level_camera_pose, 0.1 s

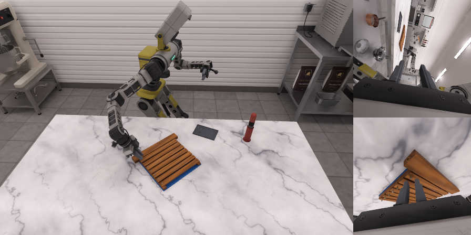R -212 930 753, 46 89 2, -5 1 100, 15. L 200 847 1478, -32 -1 -95, 0 -100 1, 40. Base. Camera 987, -1 65 76, 100 1 0
R447733438546589502495501600015 L550712620468499405500400501040 B500500500

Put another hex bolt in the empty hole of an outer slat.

R456731443537593503486502599019
